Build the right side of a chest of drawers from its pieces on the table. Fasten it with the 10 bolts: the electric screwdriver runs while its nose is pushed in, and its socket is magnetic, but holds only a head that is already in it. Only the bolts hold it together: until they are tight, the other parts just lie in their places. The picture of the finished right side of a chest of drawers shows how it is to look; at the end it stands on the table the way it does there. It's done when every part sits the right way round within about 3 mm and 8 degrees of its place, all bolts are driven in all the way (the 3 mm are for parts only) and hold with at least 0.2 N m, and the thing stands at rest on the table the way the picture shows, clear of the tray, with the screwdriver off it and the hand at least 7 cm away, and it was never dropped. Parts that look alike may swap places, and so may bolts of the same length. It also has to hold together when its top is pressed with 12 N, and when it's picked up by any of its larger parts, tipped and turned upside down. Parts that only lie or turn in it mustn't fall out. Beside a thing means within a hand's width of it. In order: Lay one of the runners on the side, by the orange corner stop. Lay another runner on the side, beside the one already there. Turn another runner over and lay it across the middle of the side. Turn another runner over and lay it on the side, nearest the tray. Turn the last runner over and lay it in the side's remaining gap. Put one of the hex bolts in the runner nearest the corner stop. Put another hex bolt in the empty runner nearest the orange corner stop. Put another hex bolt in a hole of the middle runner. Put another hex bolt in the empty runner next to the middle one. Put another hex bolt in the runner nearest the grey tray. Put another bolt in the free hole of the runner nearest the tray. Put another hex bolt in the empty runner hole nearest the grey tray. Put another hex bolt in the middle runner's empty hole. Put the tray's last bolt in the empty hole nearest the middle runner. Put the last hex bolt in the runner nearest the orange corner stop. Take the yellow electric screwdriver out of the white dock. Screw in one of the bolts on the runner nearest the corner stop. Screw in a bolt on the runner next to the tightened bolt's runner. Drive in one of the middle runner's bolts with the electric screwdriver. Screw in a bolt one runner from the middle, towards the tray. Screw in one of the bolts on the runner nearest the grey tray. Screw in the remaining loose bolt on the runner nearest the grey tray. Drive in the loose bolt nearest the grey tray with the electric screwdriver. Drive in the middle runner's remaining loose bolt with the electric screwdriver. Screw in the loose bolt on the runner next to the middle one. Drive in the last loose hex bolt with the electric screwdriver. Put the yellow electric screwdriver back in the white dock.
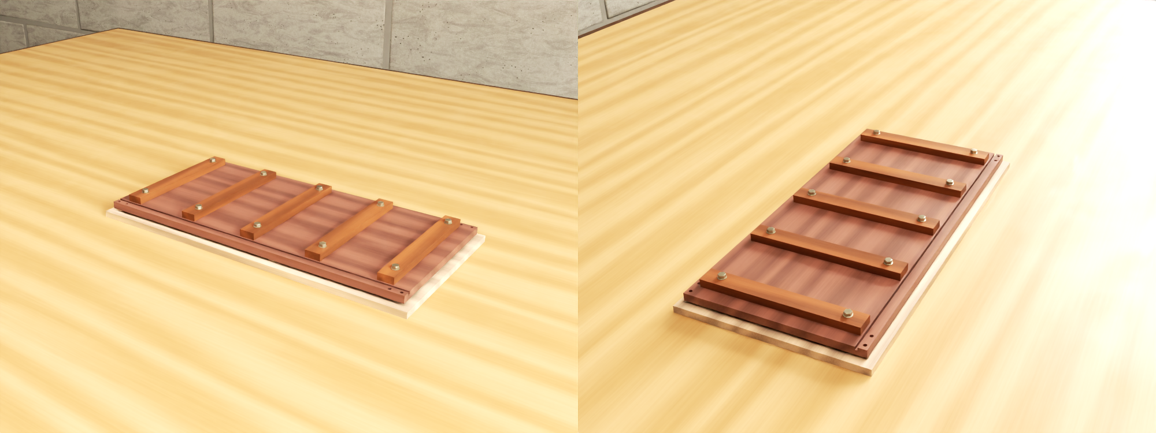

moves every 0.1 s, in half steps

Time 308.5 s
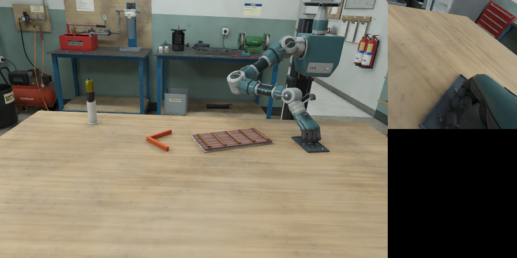C522 R632630542517599501538494408000t517536606i518558608m506544574r490540566l479539560e561585627

R500504502
R502498500
hold
R502498502t500500501
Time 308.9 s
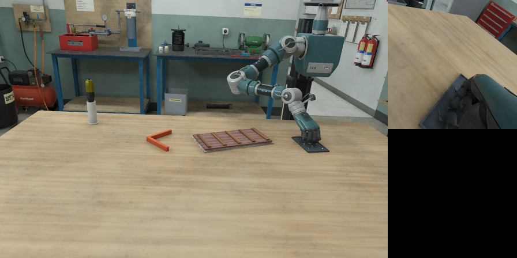C522 R632630542517599501538494408000t517536606i518558608m506544574r490540566l479539560e561585627

hold
hold
hold
Rt500504500i500495500
hold
